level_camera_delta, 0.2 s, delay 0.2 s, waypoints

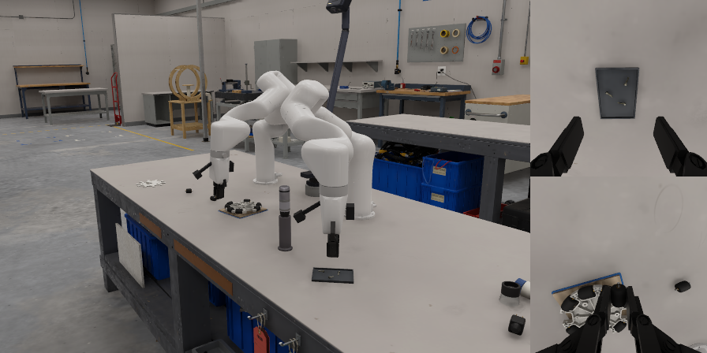R -197 495 1802, -8 99 12, -48 -14 87, 20. L 176 492 1199, 1 100 1, 16 -1 99, 88. Camera 1344, -1 24 97, 100 2 0

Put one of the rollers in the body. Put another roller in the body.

R590504464501500500480 L500500500500501500500
